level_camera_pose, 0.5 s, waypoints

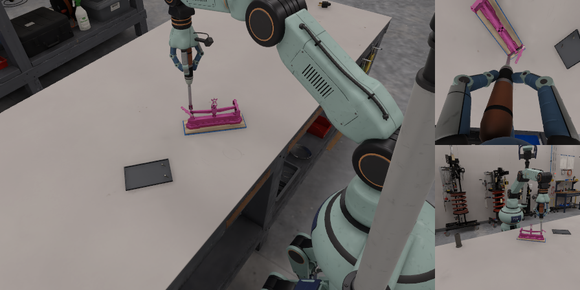R -105 612 926, 3 100 -4, -84 0 -54, 22, tips 0 -25 145, 14 8 143, -15 7 144. Base. Camera 836, 0 73 69, 100 1 0
R474653481503600496416500446022t500500500i500500500m500500500 B500500500

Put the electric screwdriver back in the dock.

R474653481503600496416500446008t498531483i479483484m530478474
